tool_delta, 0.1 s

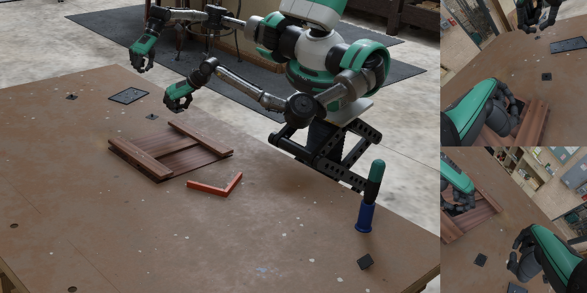R -234 780 2028, 0 100 0, -57 0 -82, 0, tips 18 36 106, 19 58 108, 6 43 74, -10 40 66, -21 39 59. L -107 854 1879, -2 98 21, 100 2 2, 0, tips 18 -35 106, 19 -54 108, 6 -44 66, -10 -42 59, -21 -41 54. Base. Camera 1714, 2 47 88, 100 -5 0

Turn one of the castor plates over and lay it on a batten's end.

R500500500t500500500i500499500m500500500r500500500l500500500 L495501518500500500500t500497498i500503498m500500500r500500500l501501501
